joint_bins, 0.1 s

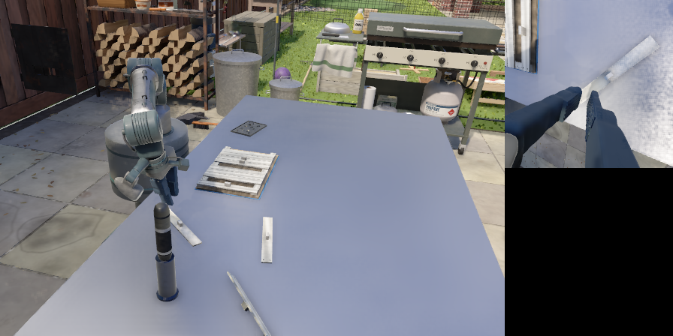R joints 63 61 38 10 96 123, 377 -597 70, 4 32 -95, -11 -94 -32, 14. Torso joints 6. Base. Camera 823 -1482 668, -21 87 -45, 97 25 4

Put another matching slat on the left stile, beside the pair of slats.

126 122 137 123 122 116 39 128 128 128 128
